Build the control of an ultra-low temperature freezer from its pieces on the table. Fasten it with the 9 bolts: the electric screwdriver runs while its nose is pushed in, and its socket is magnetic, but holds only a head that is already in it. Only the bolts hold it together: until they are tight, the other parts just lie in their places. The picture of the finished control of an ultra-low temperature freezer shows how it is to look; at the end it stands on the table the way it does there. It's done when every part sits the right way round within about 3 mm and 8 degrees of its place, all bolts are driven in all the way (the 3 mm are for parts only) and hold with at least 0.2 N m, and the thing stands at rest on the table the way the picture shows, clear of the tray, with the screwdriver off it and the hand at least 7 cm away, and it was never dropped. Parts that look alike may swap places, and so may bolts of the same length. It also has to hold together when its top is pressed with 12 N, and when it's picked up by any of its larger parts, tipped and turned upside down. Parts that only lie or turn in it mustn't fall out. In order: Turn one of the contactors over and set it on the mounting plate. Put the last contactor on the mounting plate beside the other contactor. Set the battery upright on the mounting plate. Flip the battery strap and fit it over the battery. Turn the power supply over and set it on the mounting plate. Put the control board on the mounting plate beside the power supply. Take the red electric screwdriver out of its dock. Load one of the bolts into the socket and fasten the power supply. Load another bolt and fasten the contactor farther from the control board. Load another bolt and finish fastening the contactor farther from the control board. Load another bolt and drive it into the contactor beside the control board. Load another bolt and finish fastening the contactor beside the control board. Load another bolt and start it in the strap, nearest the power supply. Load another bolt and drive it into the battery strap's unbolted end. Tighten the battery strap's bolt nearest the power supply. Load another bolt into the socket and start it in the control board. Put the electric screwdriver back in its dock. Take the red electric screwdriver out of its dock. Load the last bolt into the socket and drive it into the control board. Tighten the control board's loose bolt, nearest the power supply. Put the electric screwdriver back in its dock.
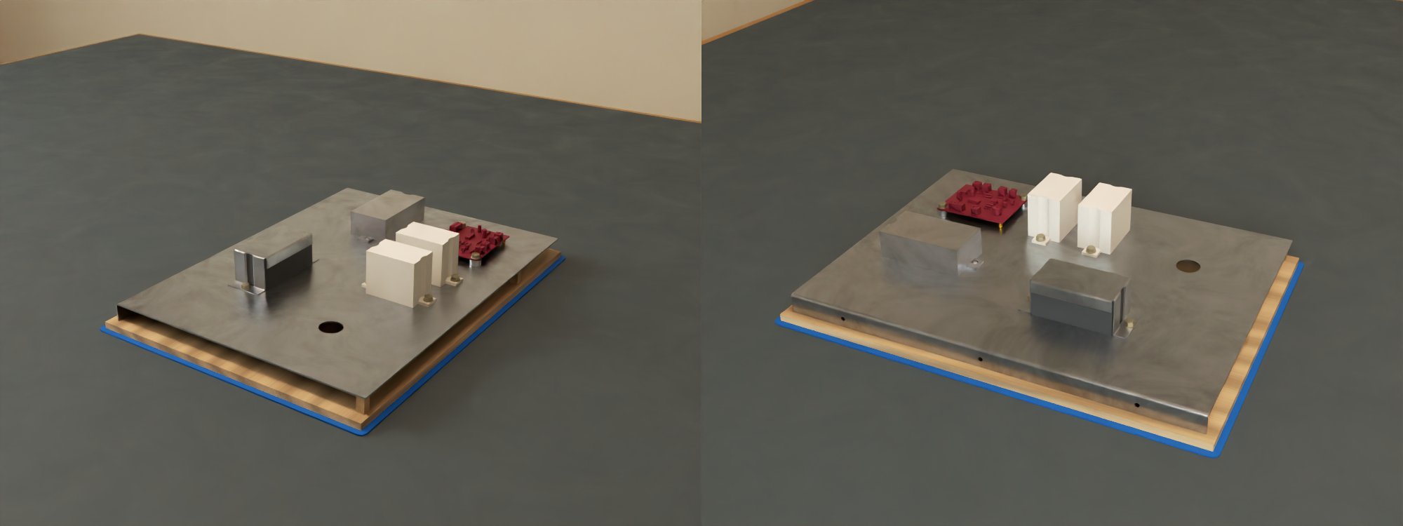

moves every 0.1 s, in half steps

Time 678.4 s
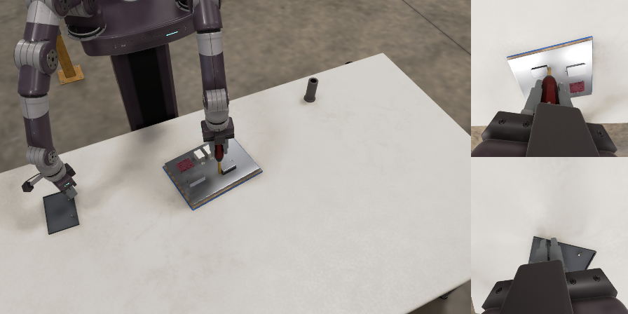C553 R370795434506600506573500432008e373680469 L492764456502600499402501482031e483654502

hold
hold
L500506502
hold
hold
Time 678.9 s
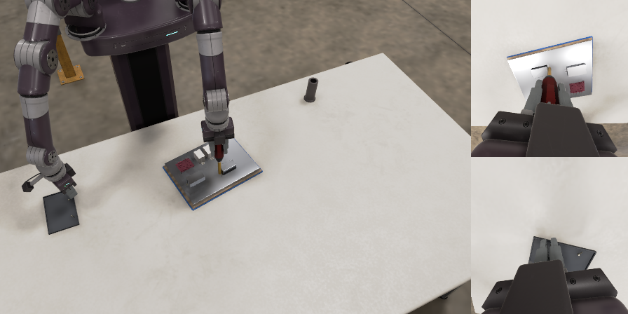C553 R370795434506600506573500432008e373680469 L492764456502600499402501482031e483654502

hold
hold
hold
hold
hold
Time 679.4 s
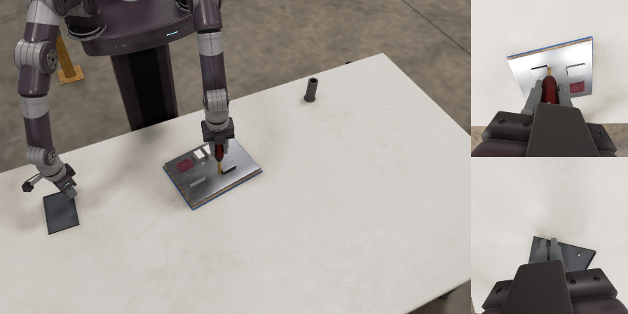C553 R370795434506600506573500432008e373680469 L492764456502600499402501482031e483654502

hold
hold
hold
hold
hold
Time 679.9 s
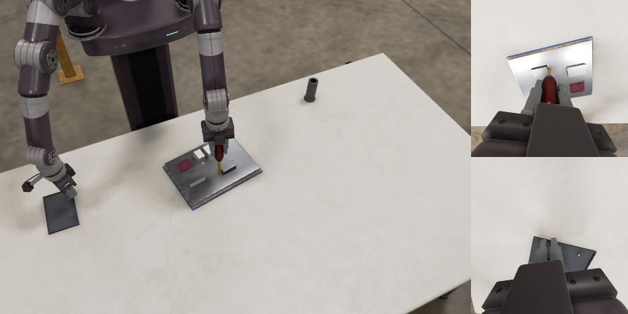C553 R370795435506600506573500432008e373680469 L492764456502600499402501482031e483654502

hold
hold
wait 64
R499502494497500503492
R496506482490502508500
R496508482488502511500
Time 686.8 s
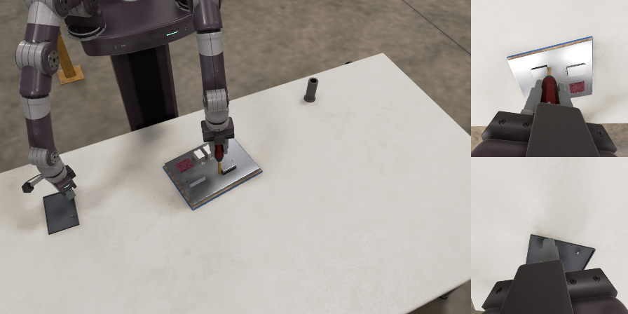C553 R369796432502600502573500432000e373680469 L492764456502600499402501482031e483654502

R498506490
R500504498
R500504500
R498504502
R495502503
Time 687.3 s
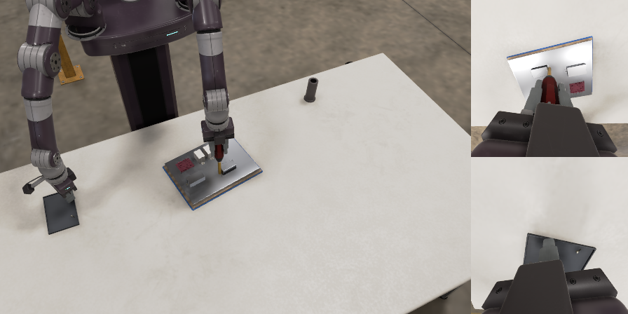C553 R368797431500600500573500432000e374682469 L492764456502600499402501482031e483654502

R489502504
R486502503
R484502503
R484502503
R484502503
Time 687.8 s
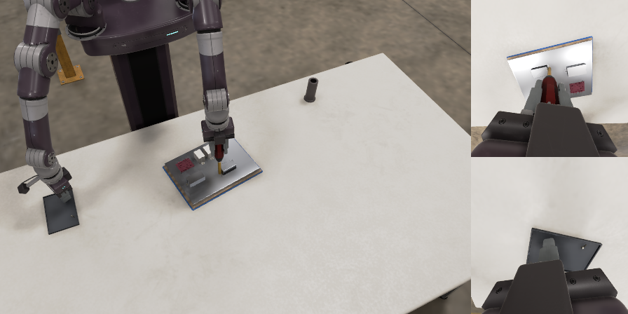C553 R365797431500600500573500432000e371682469 L492764456502600499402501482031e483654502

R484502503
R484502501
R484502501
R486498503
R490492502
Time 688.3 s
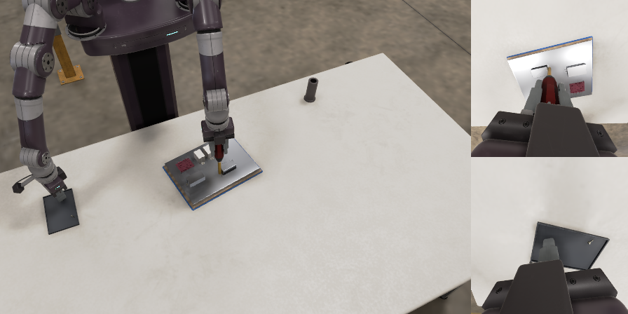C553 R361797432500600501573500432000e369682470 L492764456502600499402501482031e483654502

R502486508503500497514
R514482517510500492509
R517486521512500489500
hold
hold
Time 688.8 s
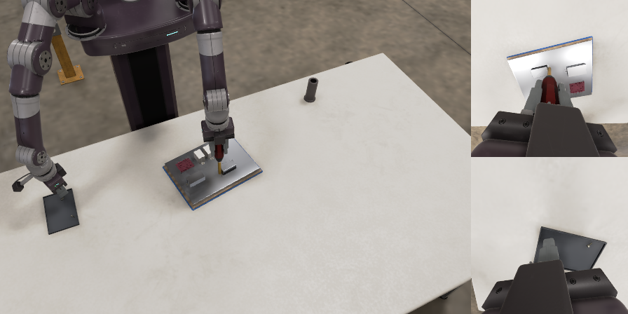C553 R363795435506600507573500432006e368680470 L492764456502600499402501482031e483654502

hold
hold
hold
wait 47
R501498504500492500500
R501502504500476500500
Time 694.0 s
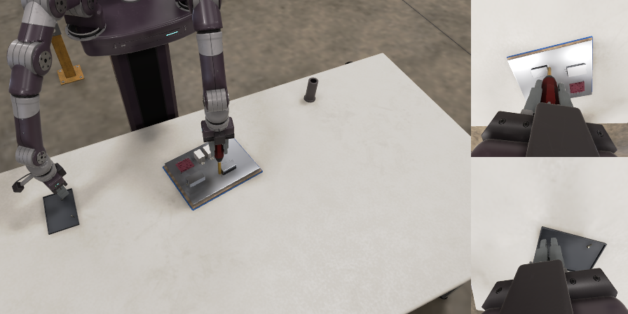C553 R363795435506600507576500435008e368680470 L492764456502600499402501482031e483654502

R501506504498462500500
R501508506498454500500
R501508506500462500500
R501512504500478500500
R500512502500490500500
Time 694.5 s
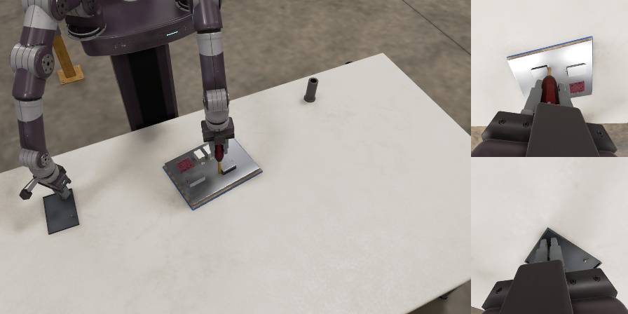C553 R363798436504600508592500461008e369683469 L492764456502600499402501482031e483654502

R500508502
R500502500
R500502500
R500502500498500500503
R500502500498500500503
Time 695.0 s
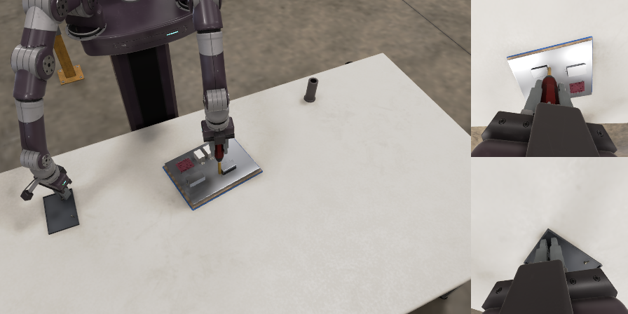C553 R363799436504600508593500462010e369684469 L492764456501600499402501482031e483654502

R500502500500502500503
R498502500500502500497
hold
R500502502498500500500
hold
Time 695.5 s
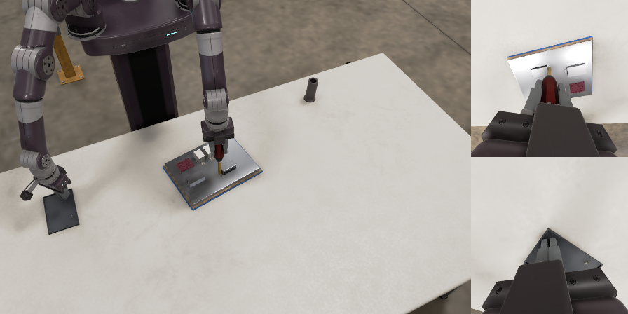C553 R362799435503600508592500462005e369684469 L492764456502600499402501482031e483654502

hold
R502500502500500500495
hold
hold
hold
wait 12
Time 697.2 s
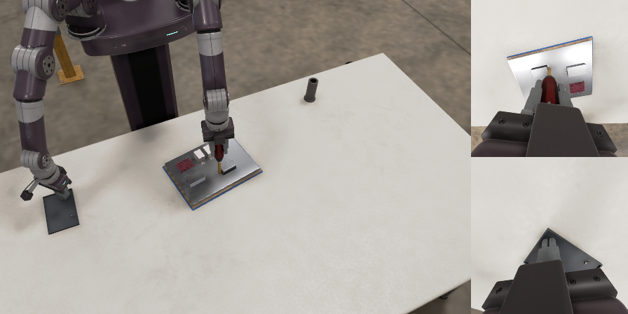C553 R363799435503600508592500462002e369684469 L492764456502600499402501482031e483654502

hold
hold
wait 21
R500494502500502500500 L500500502
R500482502500508500500 L500490502
R500468502500522502500 L500480502
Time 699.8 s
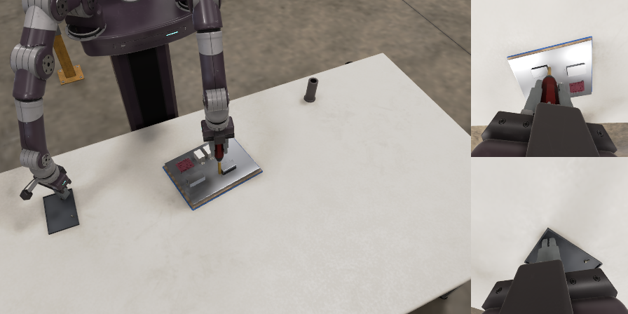C553 R363797435503600508591500460002e369682469 L492763456502600499402501482031e483653502

R501460504503542503500 L498470502
R504456507503562503500 L495454503
R511458512505576503500 L493440506
R525466521509582502500 L483440514497498505500
R542480532512584497500 L462460533495494513500
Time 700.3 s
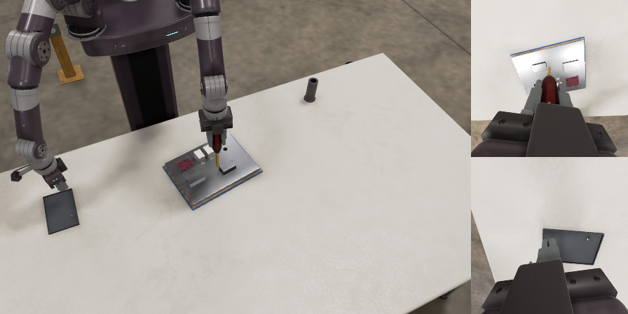C553 R365787437505599509553505416002e370672470 L490752457500600497402500482031e482643506

R552492540513584495500 L449480546494490518500
R557498545515584493500 L442492552494490520500
R559500545519584494500 L439492550494490520500
R559500545521582493500 L439492550494490520500
R559500545523582495500 L439494550494490522500
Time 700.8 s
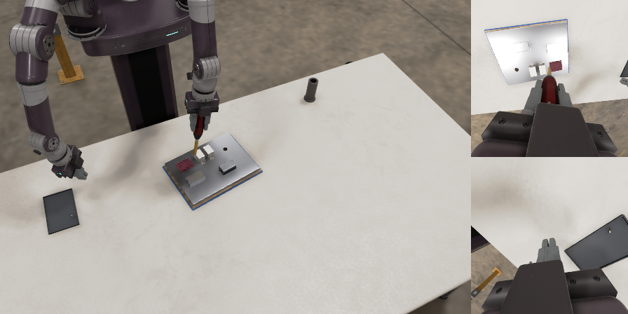C553 R380787448519597515478519404002e374669471 L474749470484598490405482473030e479633512

R561498544526582496500 L439496550494490522500
R561498544528580496500 L439496550494490522500e490486512
R559498545530580498500 L440498552494492522500
R559500545533578499500 L442498552494492520500
R559500547534578499500 L443498549494492520500
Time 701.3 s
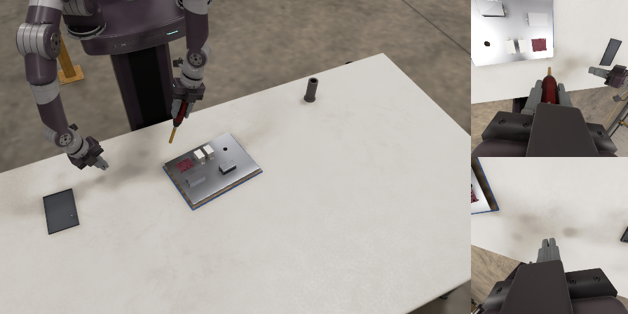C553 R396787459534592520421539453002e378668471 L458748483467593483413463467030e475630517

R559498547537576500500 L450498544496492517500
R559496547539576502500 L461500535497494515500
R559496545544574503500 L476500524498496511500e496504499
R559496545548572504500 L490500510
R561498544552572503500
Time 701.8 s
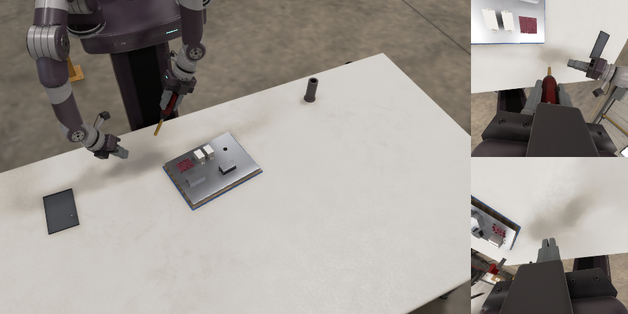C553 R412786471547584526413539531002e384670470 L449748490458588479419453464030e473630520

R559500545552570505500 L501498504
R556498543548566506500
R554496542542562507500
R546498535536552506500
R535498527529540504500
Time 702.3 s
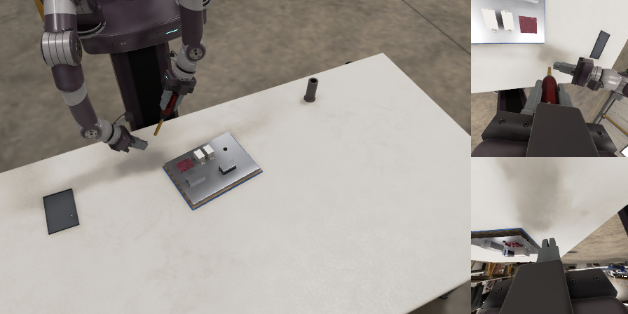C553 R427786481559575529448509585002e391674470 L449748490458588479419453464030e473630520

R523498520521526502500
R510498510510512500500
hold
hold
R500500502
hold
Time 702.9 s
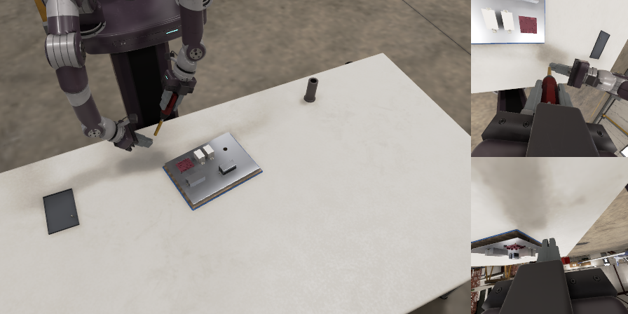C553 R430786483562573529458499591002e393675470 L449748490458588479419453464030e473630520

hold
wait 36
R505492503500500498500
R513480503502500498500
R515474503503500497500
R513476505
